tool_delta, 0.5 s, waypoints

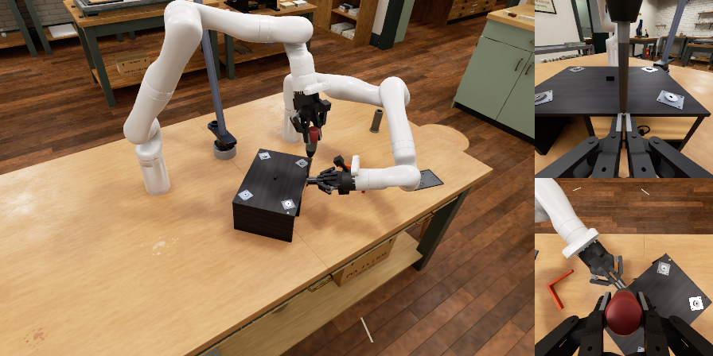R 156 608 897, 21 92 -32, -83 0 -55, 36. L 181 795 889, -92 29 27, 28 0 96, 3. Camera 932, 1 66 75, 100 -2 0

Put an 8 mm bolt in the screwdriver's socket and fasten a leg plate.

R497500506500500500490 L502500500500504500499
